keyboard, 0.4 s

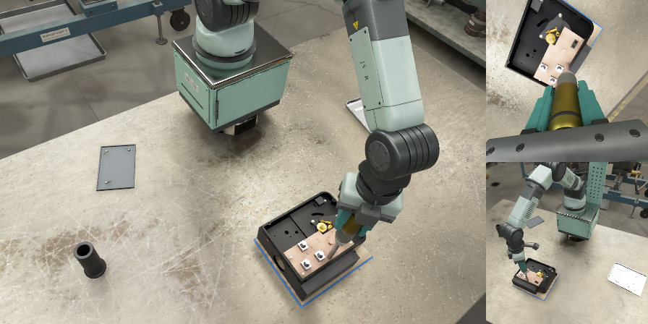R 252 603 320, 0 100 0, 96 0 -28, 33. Camera 829, 6 80 60, 100 -8 0

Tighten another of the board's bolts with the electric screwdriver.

> r7 x10
